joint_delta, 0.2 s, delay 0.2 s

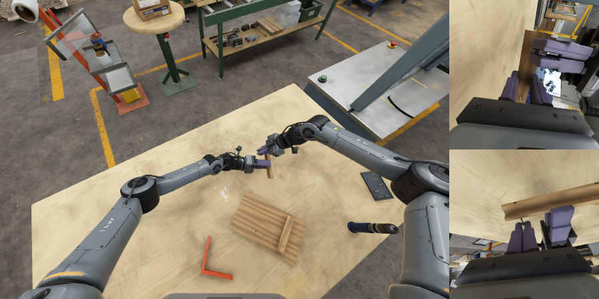R joints 76 44 -98 81 -49 19 41, 541 -179 105, 2 55 -84, -100 4 0, 6. L joints 50 8 -91 61 -10 27 -45, 480 -207 86, 2 -97 -22, 1 -22 97, 28. Torso joints 438. Base. Head 0 64. Camera 222 0 790, 44 0 -90, 0 -100 0

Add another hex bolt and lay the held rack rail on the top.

R500502499497499503496494 L500500500500500500500472 B500500500 E501500
